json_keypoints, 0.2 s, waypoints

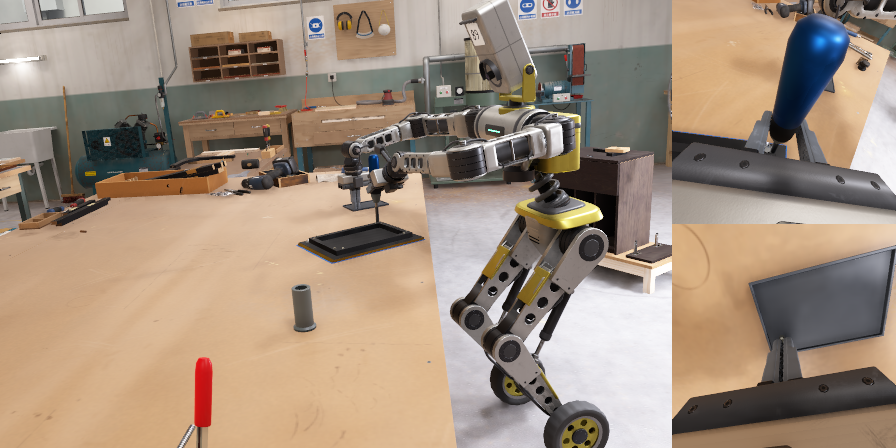R 445 -431 15, 0 0 -100, -98 -18 0, 2. L 442 -160 131, 20 -85 -49, -97 -23 0, 34. Base. Camera 937 1622 521, -19 -95 -26, -97 22 -8
{"right": {"points": [444.8, -431.2, 135.0, 455.4, -429.3, 15.0, 433.8, -433.3, 15.0]}, "left": {"points": [418.6, -57.9, 190.3, 415.8, -165.7, 131.0, 468.8, -153.4, 131.1]}, "base": [0.0, 0.0, 0.000]}

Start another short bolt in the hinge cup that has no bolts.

{"right": {"points": [444.4, -431.3, 134.0, 456.1, -429.2, 14.0, 432.9, -433.5, 14.0]}, "left": {"points": [420.0, -58.0, 191.2, 422.0, -164.7, 132.0, 465.3, -154.7, 132.1]}, "base": [0.0, -0.1, 0.000]}
